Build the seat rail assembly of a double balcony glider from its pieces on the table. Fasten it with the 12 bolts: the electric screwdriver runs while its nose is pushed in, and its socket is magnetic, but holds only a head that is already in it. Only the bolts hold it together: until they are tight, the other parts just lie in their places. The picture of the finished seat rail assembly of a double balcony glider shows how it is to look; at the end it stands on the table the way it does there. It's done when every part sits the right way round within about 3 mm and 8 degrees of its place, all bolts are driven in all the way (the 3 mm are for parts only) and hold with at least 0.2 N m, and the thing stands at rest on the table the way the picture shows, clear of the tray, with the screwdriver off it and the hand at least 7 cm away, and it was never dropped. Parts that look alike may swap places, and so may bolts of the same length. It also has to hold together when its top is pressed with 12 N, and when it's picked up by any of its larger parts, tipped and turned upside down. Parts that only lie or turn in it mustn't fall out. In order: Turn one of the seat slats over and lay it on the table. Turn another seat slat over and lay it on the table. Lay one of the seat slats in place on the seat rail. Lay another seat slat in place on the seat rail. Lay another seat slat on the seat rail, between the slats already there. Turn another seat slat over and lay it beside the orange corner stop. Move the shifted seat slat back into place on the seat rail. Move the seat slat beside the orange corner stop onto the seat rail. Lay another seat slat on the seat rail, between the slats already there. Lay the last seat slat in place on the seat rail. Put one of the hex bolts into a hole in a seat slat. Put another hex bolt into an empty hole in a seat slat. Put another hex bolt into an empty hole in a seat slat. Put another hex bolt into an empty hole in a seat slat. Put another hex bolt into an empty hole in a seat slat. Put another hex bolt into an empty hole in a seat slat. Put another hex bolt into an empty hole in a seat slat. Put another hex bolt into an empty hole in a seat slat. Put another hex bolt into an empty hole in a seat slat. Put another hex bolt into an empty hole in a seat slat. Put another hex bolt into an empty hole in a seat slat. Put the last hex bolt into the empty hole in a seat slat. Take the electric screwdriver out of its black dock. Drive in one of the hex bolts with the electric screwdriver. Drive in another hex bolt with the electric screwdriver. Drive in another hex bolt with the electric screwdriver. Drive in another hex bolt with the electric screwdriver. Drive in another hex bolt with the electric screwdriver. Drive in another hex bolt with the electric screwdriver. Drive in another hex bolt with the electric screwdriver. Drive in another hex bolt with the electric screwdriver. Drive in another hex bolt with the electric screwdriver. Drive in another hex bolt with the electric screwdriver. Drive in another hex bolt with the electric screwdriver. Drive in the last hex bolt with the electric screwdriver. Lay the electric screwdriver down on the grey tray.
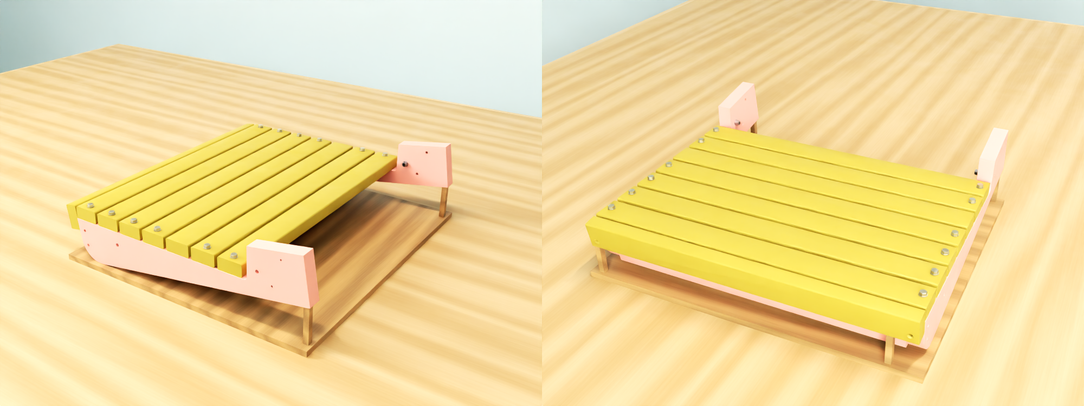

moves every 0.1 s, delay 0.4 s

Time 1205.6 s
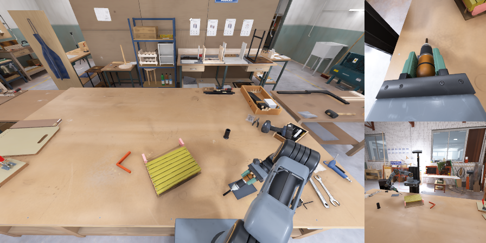C540 R592686339420553472467500595035e596595314

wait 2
R500499500500500500506
R501500500
R502501500
R504504501
R506508502
R507511503
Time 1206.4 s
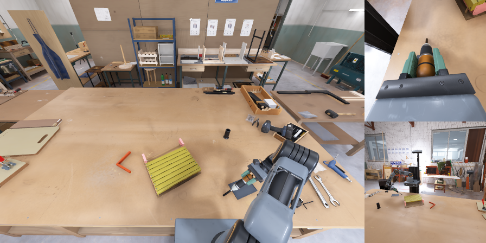C540 R592687339420553472467500594035e596596314

R507511503
R507511503
R507511503500500499506
R506512503
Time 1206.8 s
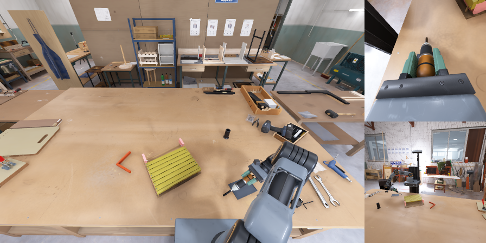C540 R594689340419552472467500594034e597600314

R506512502
R505512502
R505512502
R504513501
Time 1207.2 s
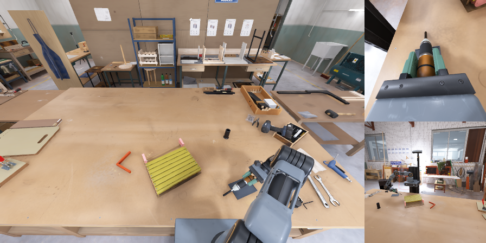C540 R597694341419551471467500594034e599606315

R503514501
R503514500
R504513500
R503513501
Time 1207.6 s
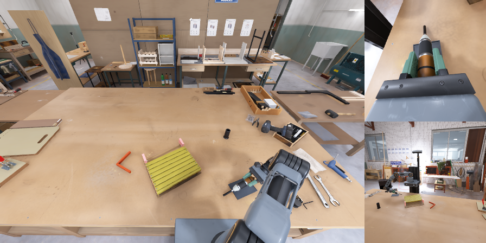C540 R599699342419551471467500594034e599611315

R503512501
R502510501
R501506501
R501503501
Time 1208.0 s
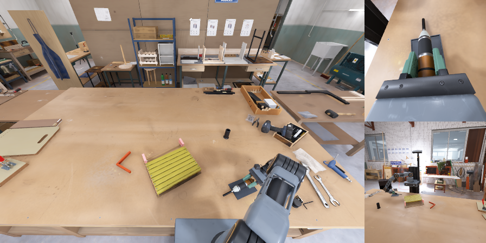C540 R601705342419551472467500594034e600619315

R500502500
R500502500
hold
hold
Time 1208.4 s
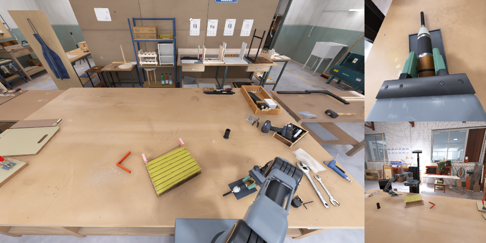C540 R602708343419551471467500594034e600623315

hold
hold
hold
hold
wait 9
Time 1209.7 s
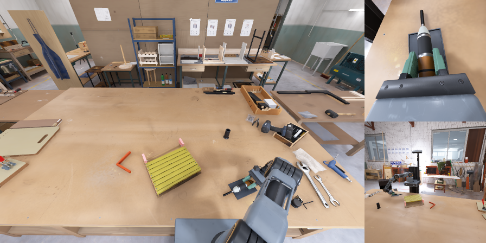C540 R602709343419552471467500594034e600623315

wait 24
R500501500500500499508
R499502500
R499503500
R499504500
R499503500
R499503500
R499503500
R499503499
R499503499
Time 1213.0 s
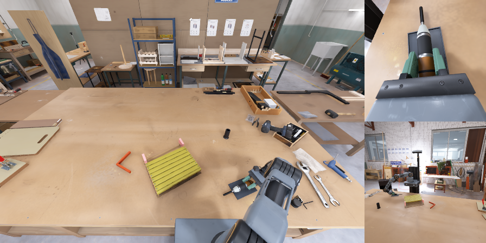C540 R602710343420552471467500594034e600624315

hold
hold
hold
hold
hold
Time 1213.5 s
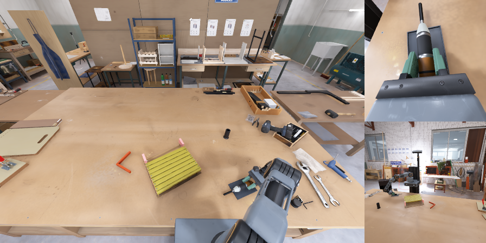C540 R602710343420552472467500594034e600625315

R499503499500500500514
R499503499500500500512
hold
hold
R499500500
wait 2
R500496500
R501492500
